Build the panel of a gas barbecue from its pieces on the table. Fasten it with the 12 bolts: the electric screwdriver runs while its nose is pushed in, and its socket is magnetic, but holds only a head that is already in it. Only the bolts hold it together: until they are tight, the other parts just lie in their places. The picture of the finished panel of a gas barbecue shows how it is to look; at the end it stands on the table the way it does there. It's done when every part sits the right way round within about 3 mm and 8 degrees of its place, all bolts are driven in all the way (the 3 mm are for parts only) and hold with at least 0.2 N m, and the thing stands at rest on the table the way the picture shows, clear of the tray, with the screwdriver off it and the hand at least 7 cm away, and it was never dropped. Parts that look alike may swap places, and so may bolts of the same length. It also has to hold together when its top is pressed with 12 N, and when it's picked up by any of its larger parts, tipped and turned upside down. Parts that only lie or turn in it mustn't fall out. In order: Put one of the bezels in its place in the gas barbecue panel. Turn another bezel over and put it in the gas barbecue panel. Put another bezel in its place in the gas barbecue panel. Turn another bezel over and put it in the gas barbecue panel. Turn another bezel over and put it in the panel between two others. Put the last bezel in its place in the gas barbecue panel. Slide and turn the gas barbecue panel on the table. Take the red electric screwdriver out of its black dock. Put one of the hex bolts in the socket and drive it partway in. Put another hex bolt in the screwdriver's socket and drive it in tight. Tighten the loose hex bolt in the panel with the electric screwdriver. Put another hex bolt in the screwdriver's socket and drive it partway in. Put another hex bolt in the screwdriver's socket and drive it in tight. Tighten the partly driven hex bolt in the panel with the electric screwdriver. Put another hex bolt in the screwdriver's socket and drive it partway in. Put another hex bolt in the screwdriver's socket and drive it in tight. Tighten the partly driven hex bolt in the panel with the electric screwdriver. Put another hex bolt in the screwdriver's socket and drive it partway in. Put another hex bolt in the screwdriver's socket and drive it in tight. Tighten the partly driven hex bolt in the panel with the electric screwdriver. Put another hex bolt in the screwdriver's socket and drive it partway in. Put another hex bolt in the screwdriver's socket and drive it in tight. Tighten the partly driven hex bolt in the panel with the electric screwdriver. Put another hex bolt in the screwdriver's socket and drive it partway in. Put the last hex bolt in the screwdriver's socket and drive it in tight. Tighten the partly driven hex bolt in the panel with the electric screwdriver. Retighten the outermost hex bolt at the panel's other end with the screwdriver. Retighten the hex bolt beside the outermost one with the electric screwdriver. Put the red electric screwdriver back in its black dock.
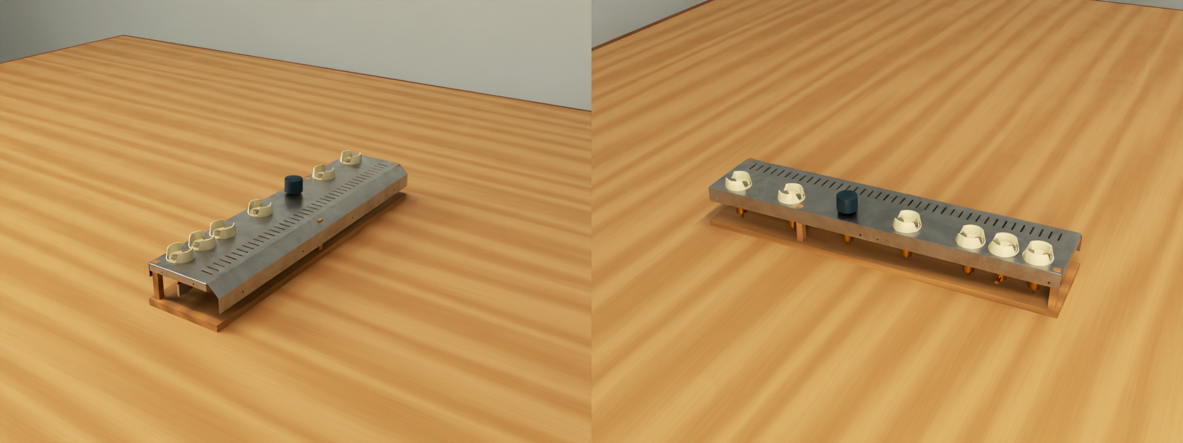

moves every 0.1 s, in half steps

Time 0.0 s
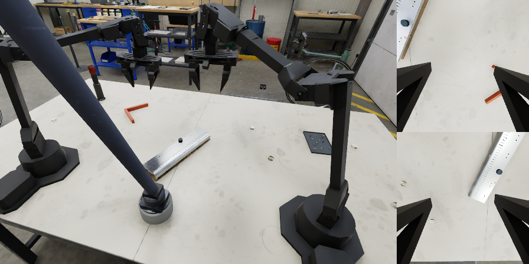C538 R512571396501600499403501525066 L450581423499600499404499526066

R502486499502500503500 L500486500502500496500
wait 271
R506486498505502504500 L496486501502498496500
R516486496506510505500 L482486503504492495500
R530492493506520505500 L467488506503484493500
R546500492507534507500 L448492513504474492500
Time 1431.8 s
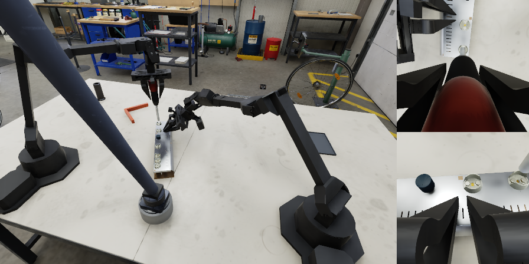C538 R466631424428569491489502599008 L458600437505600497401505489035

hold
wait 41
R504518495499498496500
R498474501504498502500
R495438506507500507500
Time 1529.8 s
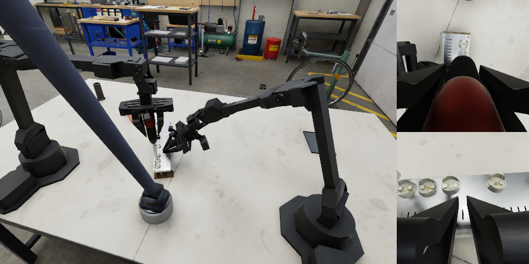C538 R470632392429569491490503599008 L466599373504600495400504491035

L500484503
L500484503
L500480503
L500478503
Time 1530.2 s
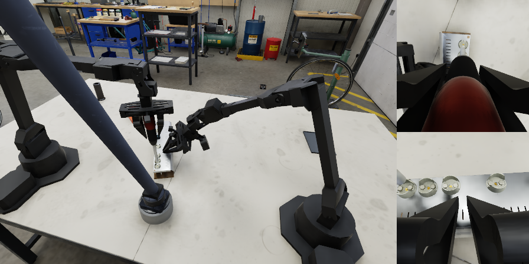C538 R470632392429569491490503599008 L466601374504600494400504491035

hold
L501474502499500491500
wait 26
L501474502
L501480502
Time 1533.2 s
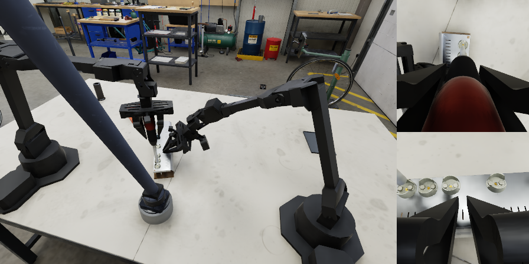C538 R470632392429569491490503599008 L466601374504600494400504491035

L500488500500500493500
L500490500
hold
hold
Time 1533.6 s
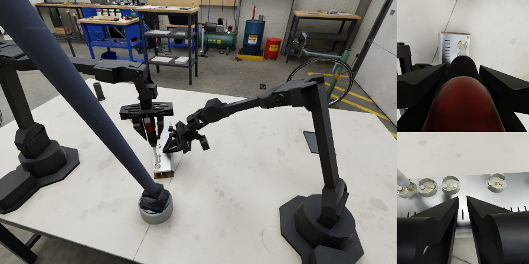C538 R470632392429569491490503599008 L465603374504600494400504491035

L502478499
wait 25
L503482500
L503486500
L503488500
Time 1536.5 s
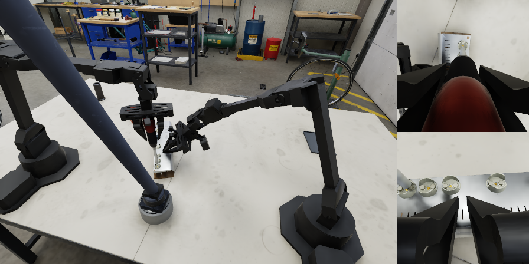C538 R470632392429569491490503599008 L465603374504600494400504491035

hold
hold
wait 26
L502484499
L500488497
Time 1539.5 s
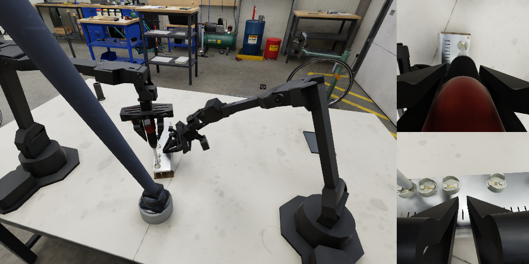C538 R470632392429569491490503599008 L465604374505600494400504491035

L501490494
hold
hold
hold
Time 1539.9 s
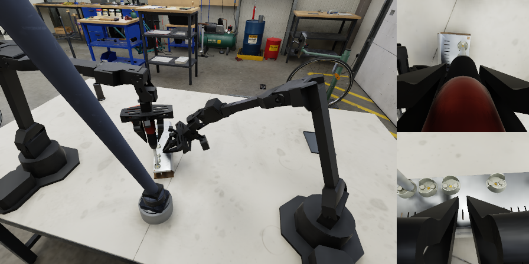C538 R470632392429569491490503599008 L465605373505600494401504491035

hold
hold
hold
hold
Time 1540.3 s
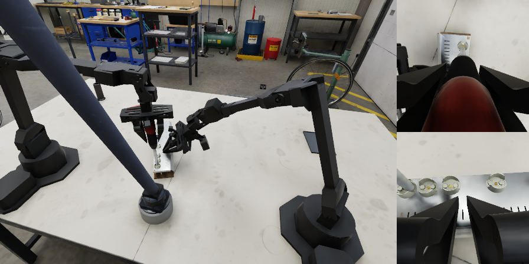C538 R470632392429569491490503599008 L465605373505600494401504491035

hold
hold
hold
hold
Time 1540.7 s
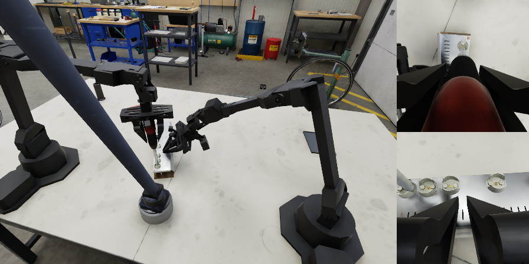C538 R470632392429569491490503599008 L465605373505600494401504491035

hold
hold
hold
hold
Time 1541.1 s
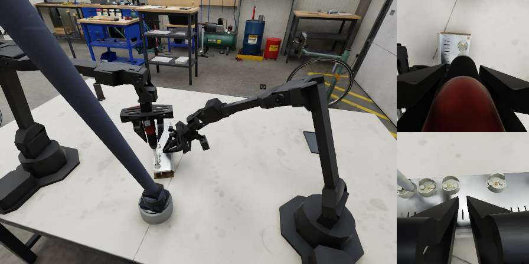C538 R470632392429569491490503599008 L465605373505600494401504491035

hold
hold
hold
hold
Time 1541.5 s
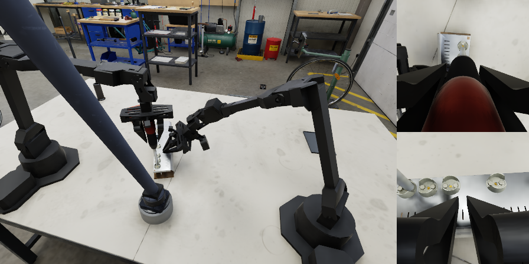C538 R470632392429569491490503599008 L465605373505600494401504491035

hold
hold
hold
hold
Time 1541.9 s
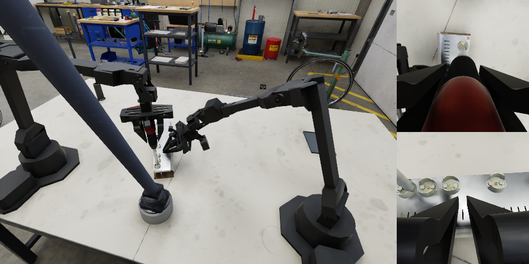C538 R470632392429569491490503599008 L465605373505600494401504491035

hold
hold
L502484496
hold
